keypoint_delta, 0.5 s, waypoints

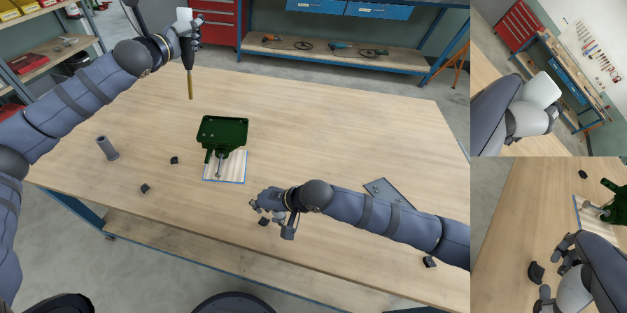R 98 612 268, 5 100 -4, -82 7 57, 22, tips 17 21 107, 16 73 108, 7 44 74, -10 41 66, -21 39 60. L -66 197 592, 93 5 37, 38 -5 -92, 0, tips 37 -65 102, 19 -34 73, 6 -33 72, -8 -28 69, -21 -28 67. Base. Head 7 50. Camera 638, 0 77 64, 100 0 0

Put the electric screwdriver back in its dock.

R500500500504499497496500502t500500500i500500500m500499500l500500500 L383489515494520509492525507t497493496i503491478m500488483r498484486l499489481 B500500500
